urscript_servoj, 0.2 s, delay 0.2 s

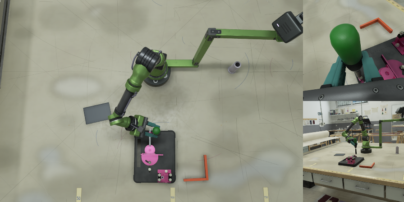R joints 18 16 -15 118 28 96 15, 350 -7 191, 21 80 -56, 97 -26 0, 36. Camera 417 -34 1364, -18 1 -98, 0 100 1
servoj([0.3084, 0.2810, -0.2610, 2.0592, 0.4923, 1.6779, 0.2541])
rq_move(157)

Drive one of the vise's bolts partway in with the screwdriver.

servoj([0.3028, 0.2803, -0.2580, 2.0589, 0.5009, 1.6734, 0.2592])
rq_move(200)
